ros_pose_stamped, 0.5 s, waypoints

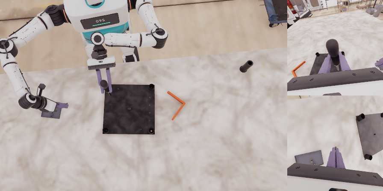R 517 -311 79, -3 40 -91, 58 75 31, 3. L 540 -38 275, 81 -7 -58, -9 -100 -1, 29. Base. Camera 903 79 1375, -26 5 -96, 22 98 -1
right_pose: {position: {x: 0.5166, y: -0.3105, z: 0.0792}, orientation: {x: -0.297, y: -0.932, z: -0.192, w: 0.077}}
right_gripper: {position: 0.0026}
left_pose: {position: {x: 0.5405, y: -0.0378, z: 0.2746}, orientation: {x: 0.887, y: -0.043, z: 0.460, w: 0.017}}
left_gripper: {position: 0.0292}
base: {forward: 0.0000, left: 0.0000, turn_left: 0.000}

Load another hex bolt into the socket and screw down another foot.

right_pose: {position: {x: 0.5173, y: -0.2192, z: 0.0877}, orientation: {x: -0.460, y: -0.778, z: -0.368, w: 0.217}}
right_gripper: {position: 0.0000}
left_pose: {position: {x: 0.5401, y: -0.0377, z: 0.2756}, orientation: {x: 0.887, y: -0.043, z: 0.460, w: 0.017}}
left_gripper: {position: 0.0000}
base: {forward: 0.0001, left: 0.0000, turn_left: 0.000}
